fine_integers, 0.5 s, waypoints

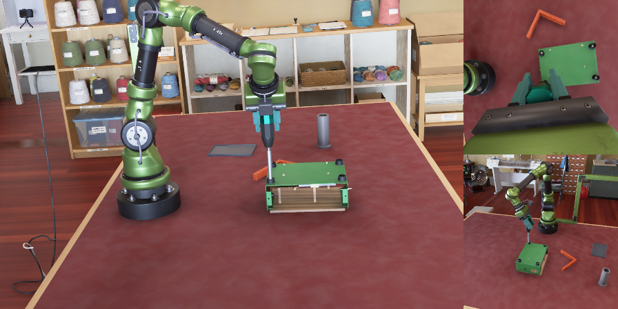R 334 -49 228, -1 50 -87, 100 1 0, 36. Camera 380 -1506 680, -9 94 -34, 99 7 -8
33376,-4937,22832,-19211,-19332,-5060,3580

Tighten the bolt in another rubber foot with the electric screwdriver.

33206,-4860,22586,-19198,-19321,-5140,2581
